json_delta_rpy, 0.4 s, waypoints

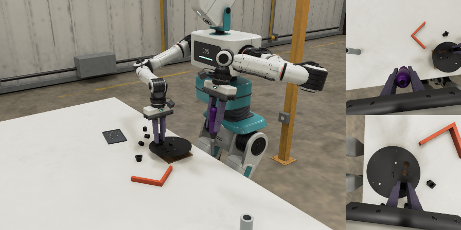R 422 27 72, -1 -1 -100, 100 5 -1, 21. L 360 334 236, 17 0 -98, 5 -100 0, 33. Base. Camera 1081 1237 751, -48 -79 -38, -85 52 -2

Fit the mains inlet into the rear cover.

{"right": {"position": {"x": 0.0, "y": 0.0, "z": -3.0}, "rotation": {"roll": 0.2, "pitch": -0.1, "yaw": 0.4}, "grip": 0.00}, "left": {"position": {"x": -0.2, "y": -0.1, "z": 1.0}, "rotation": {"roll": -0.2, "pitch": -0.3, "yaw": 0.2}, "grip": 0.18}}
